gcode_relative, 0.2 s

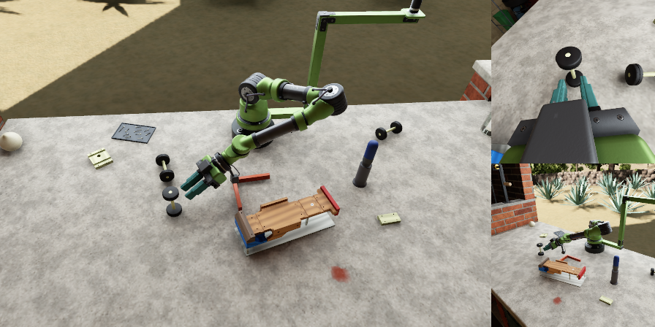R 335 -237 829, 35 -79 -50, -91 -41 0, 28. Camera 1060 -115 1685, -70 6 -71, 7 100 1

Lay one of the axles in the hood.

G91 G1 X2.4 Y-5.0 Z-4.8
